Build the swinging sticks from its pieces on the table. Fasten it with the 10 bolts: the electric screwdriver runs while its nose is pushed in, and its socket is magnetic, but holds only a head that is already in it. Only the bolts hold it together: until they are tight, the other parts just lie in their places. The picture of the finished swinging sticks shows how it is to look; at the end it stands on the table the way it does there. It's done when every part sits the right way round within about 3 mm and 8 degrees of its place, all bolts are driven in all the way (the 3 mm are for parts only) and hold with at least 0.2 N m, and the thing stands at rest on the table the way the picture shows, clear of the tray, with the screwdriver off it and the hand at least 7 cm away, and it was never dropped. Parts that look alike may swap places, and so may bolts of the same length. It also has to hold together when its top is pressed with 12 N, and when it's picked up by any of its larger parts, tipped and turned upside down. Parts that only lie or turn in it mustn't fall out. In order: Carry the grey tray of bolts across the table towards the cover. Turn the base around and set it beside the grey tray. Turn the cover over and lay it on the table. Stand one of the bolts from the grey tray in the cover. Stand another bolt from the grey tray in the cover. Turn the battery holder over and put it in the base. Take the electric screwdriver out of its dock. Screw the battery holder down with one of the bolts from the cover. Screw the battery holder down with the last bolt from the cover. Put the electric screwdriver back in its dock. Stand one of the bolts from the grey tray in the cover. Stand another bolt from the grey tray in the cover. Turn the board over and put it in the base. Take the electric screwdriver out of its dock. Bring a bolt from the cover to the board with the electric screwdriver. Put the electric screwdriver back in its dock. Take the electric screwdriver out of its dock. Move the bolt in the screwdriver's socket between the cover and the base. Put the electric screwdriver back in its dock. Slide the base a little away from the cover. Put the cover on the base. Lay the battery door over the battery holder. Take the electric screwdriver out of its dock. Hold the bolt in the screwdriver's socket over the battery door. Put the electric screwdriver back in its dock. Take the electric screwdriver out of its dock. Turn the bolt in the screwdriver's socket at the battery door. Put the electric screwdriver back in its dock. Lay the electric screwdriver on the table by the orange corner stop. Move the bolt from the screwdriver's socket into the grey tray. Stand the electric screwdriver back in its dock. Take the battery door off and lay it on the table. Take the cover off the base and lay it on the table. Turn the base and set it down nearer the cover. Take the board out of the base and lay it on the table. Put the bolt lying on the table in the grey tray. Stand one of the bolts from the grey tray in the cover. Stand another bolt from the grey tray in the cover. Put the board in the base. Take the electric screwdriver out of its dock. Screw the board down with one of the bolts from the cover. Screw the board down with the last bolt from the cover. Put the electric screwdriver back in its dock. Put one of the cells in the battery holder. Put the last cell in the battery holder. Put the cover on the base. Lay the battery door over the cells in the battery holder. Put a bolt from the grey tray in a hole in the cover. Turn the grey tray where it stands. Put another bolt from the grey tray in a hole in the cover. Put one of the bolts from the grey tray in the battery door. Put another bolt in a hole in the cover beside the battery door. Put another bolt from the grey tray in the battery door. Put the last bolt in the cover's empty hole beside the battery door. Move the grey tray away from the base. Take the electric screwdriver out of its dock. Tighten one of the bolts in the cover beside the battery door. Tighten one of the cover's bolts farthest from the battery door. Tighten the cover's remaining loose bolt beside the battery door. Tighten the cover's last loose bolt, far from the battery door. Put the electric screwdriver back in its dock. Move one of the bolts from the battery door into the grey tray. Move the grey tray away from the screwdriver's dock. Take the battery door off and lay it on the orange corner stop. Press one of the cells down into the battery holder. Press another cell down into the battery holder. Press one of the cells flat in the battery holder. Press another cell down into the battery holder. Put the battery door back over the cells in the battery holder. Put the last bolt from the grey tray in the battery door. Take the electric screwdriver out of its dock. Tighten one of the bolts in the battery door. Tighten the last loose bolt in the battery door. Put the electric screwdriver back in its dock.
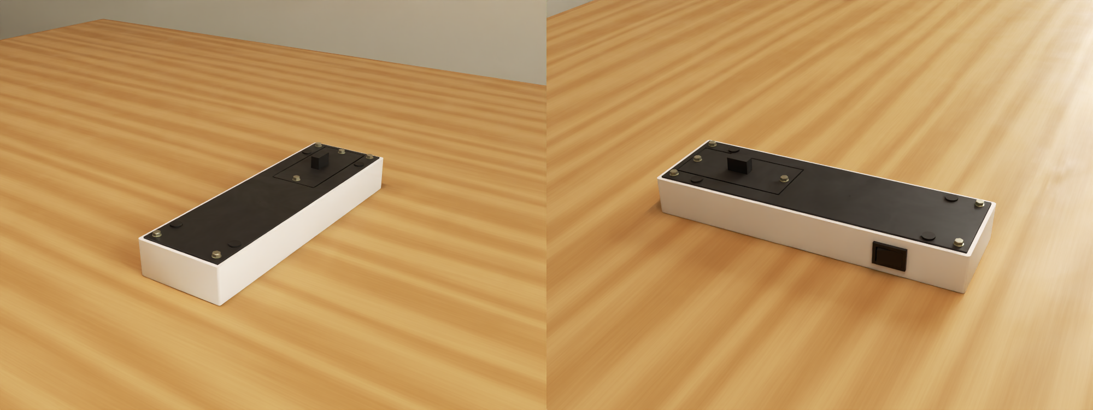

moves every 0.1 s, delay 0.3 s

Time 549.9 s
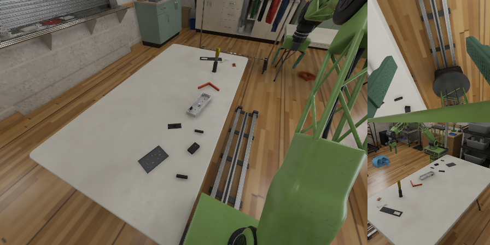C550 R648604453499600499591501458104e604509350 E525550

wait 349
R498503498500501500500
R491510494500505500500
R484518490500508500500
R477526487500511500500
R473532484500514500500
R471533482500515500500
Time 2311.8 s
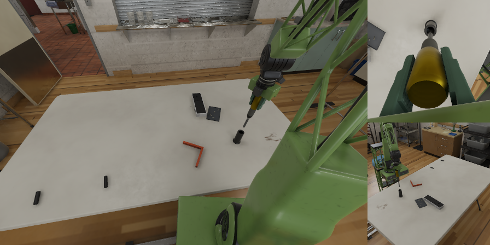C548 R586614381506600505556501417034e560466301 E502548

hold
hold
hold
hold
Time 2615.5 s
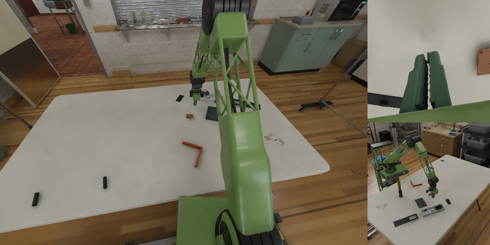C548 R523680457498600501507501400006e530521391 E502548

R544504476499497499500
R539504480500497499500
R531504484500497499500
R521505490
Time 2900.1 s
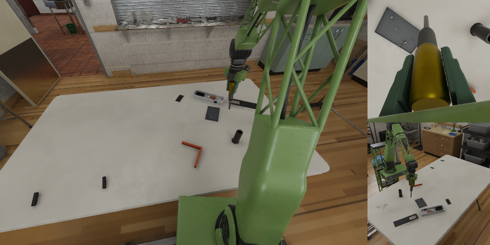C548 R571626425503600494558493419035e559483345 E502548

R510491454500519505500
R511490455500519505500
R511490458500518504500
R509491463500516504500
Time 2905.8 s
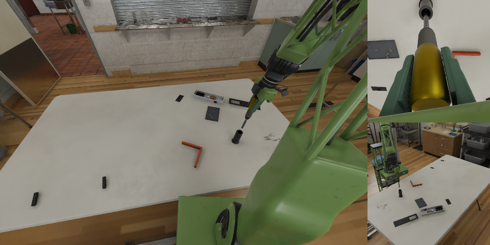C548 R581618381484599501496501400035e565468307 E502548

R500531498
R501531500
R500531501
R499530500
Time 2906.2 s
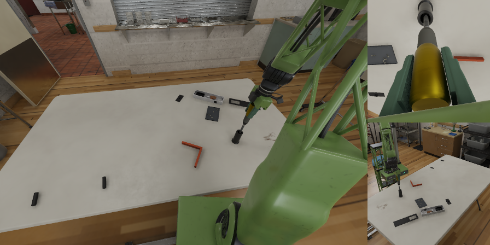C548 R581630380484599501496501400035e568470315 E502548

R499525500
R499518500
R500511500
R500505500
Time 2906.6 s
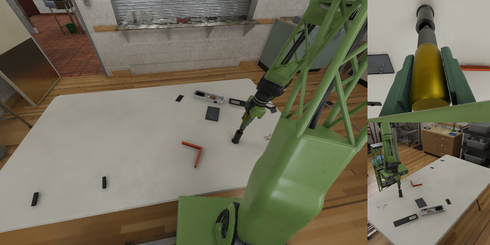C548 R581644380484599501496501400035e572476328 E502548

hold
hold
R501500499
hold
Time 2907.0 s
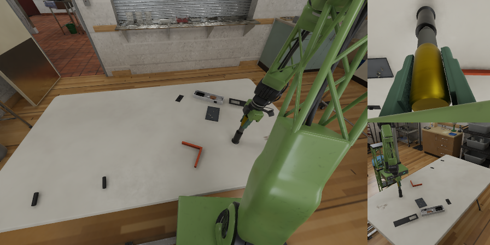C548 R581648381484599502496501400035e574479334 E502548

hold
hold
hold
R501500499
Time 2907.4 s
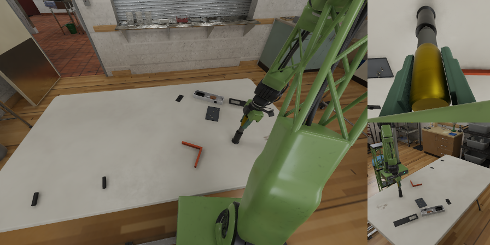C548 R581648380483599502496501400035e575479334 E502548

R501503499
R500505499
R500499500500500500500
R501496499499500499500
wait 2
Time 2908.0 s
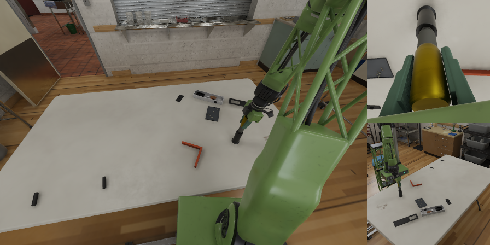C548 R581649381483599502496502400035e575480335 E502548

hold
hold
hold
hold
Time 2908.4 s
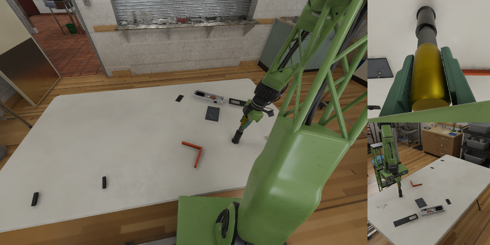C548 R581649381483599502496501400035e575479335 E502548

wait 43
R501500499499500499521
hold
hold
hold
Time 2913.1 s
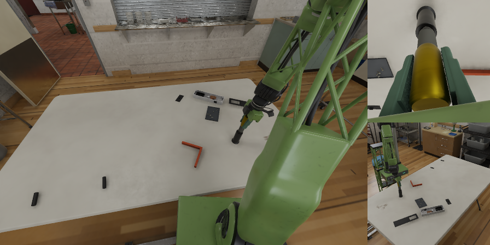C548 R581649381484599502496501400035e575479335 E502548

R500497500
R499486500
R499474500
R499463500
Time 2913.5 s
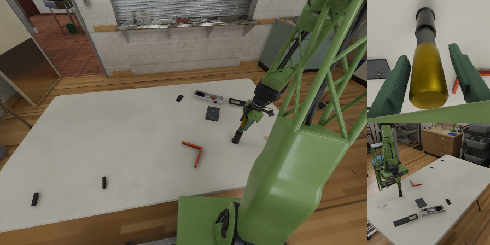C548 R582649380484599501496500400056e575479335 E502548

R499459502500498500500
R496464505501493500500
R492476510502487500500
R487489515503480499500
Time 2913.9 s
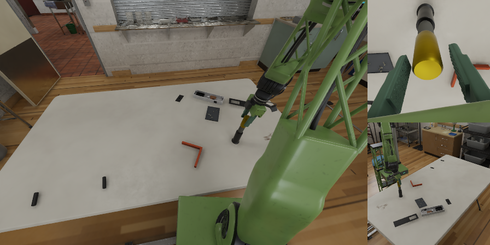C548 R581638380484599501496500400056e571474324 E502548

R484498518503476499504
R483504520503474499500
R483505520503473499500
R482506519503473499500
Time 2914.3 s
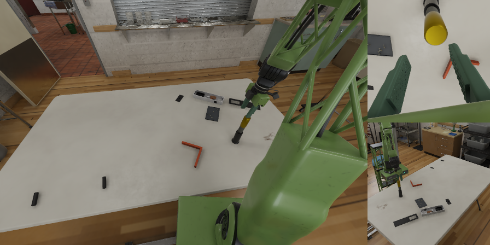C548 R578626385485599501516504401056e566471316 E502548

R482508519504473499500
R483510520504473499500
R483510520503473499500
R483512520503472499500
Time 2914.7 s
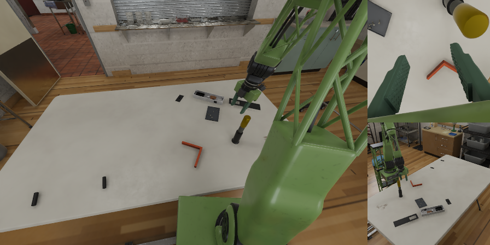C548 R570628393487599500554507416060e562473324 E502548

R483513519503472499505
R483514519503473499500
R483514520503473499500
R483512519503473499500
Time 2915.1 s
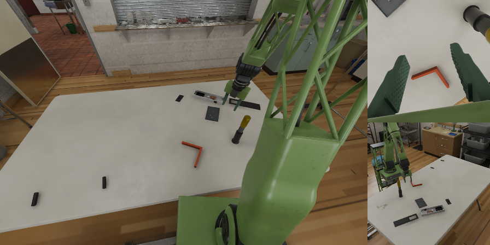C548 R562633402489599500585509447060e559476332 E502548

R482512519502473499500
R482514520502473499500
R482515521502473499500
R483514519502473499500
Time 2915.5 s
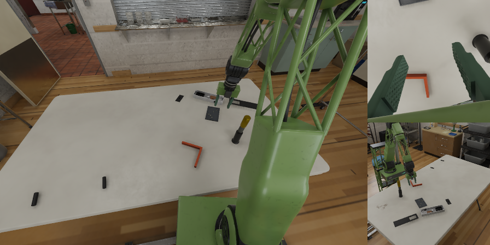C548 R554639410492600500599508487065e555481342 E502548

R483513520503473499500
R483513520502473499500
R482513520502473499505
R482514519502473499500
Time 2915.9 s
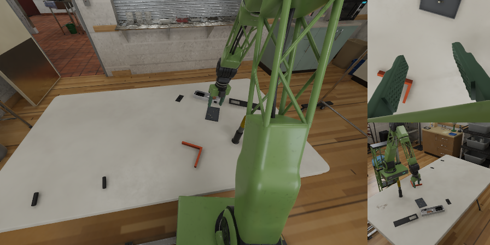C548 R546645419494600499595506530065e550487352 E502548

R483514519502473499500
R483516519501473499500
R483517519501473499500
R482517520501473499500
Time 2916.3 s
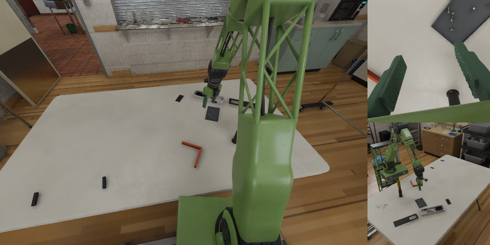C548 R538651428496600500574503567070e544493361 E502548

R483518521501473499500
R482519520501473499500
R481520520501473499503
R481521521501473499500
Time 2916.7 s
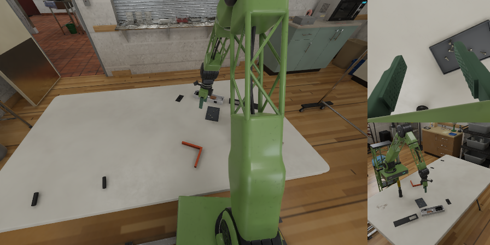C548 R531658436498600501540500592070e539500370 E502548

R481522521501473499500
R483521519501475499500
R486519516501479499500
R490514512501485500500
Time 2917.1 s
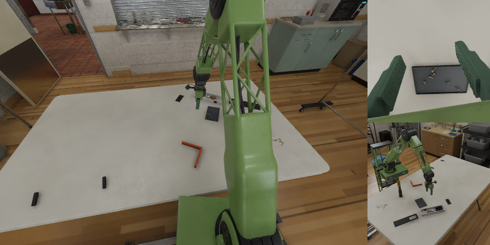C548 R522668446500600501499499600073e533509380 E502548

R494509508500490500500
R498505504500495500500
R500504501500498500500
hold
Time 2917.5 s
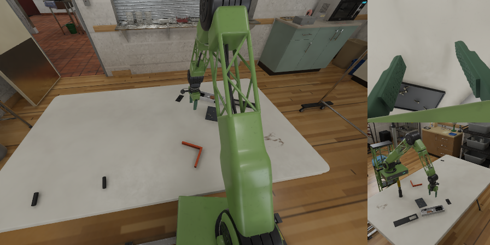C548 R516676453500600502467498594073e528517387 E502548

hold
hold
hold
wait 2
B500500501
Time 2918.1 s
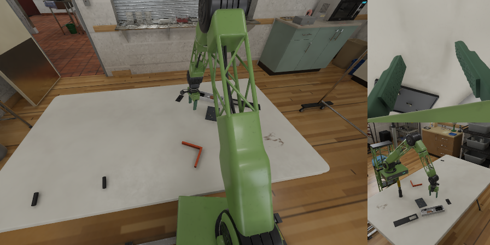C548 R516677454501600502462499592073e527519388 E502548

B501498507
B501496516
B501493526
B502491534
B502488543
B501486550
